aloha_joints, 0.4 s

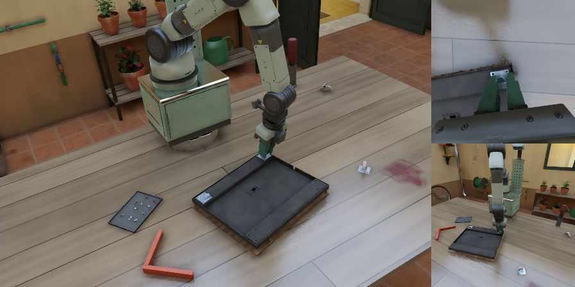R joints -21 50 4 120 0 26 11, 308 122 63, -25 -6 -97, -23 97 0, 17. Camera 1191 -469 869, -73 35 -58, 48 87 -9
[-0.365, 0.865, 0.070, 2.086, -0.004, 0.455, 0.189, 0.18]

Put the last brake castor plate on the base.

[-0.367, 0.875, 0.069, 2.083, -0.004, 0.448, 0.189, 0.34]
